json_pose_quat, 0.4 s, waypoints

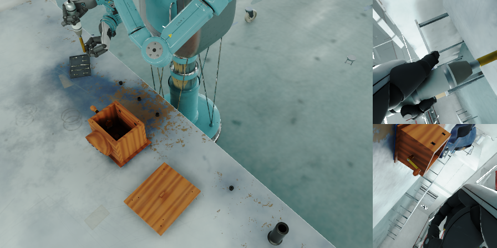R 450 -77 224, 96 -19 -19, 20 98 1, 0, tips 18 40 105, 19 53 107, 7 44 68. L 498 -28 384, 78 51 -37, -57 82 -8, 0, tips 64 -97 78, 21 -30 75, 5 -29 62. Base. Camera 800 882 1042, -40 -43 -80, -74 67 1
{"right": {"position": [0.450, -0.077, 0.224], "rotation": [0.633, 0.081, 0.767, -0.059], "gripper": 0.000, "thumb": [0.018, 0.040, 0.105], "index": [0.019, 0.053, 0.107], "middle": [0.007, 0.044, 0.068]}, "left": {"position": [0.498, -0.028, 0.384], "rotation": [0.545, -0.272, 0.782, 0.136], "gripper": 0.000, "thumb": [0.064, -0.097, 0.078], "index": [0.021, -0.030, 0.075], "middle": [0.005, -0.029, 0.062]}, "base": [0.000, 0.000, 0.000]}

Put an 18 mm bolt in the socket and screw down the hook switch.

{"right": {"position": [0.472, -0.074, 0.225], "rotation": [0.631, 0.110, 0.764, -0.083], "thumb": [0.018, 0.041, 0.105], "index": [0.019, 0.051, 0.106]}, "left": {"position": [0.497, -0.028, 0.384], "rotation": [0.543, -0.272, 0.783, 0.135], "thumb": [0.064, -0.096, 0.079], "index": [0.022, -0.031, 0.067], "middle": [0.005, -0.034, 0.058]}}
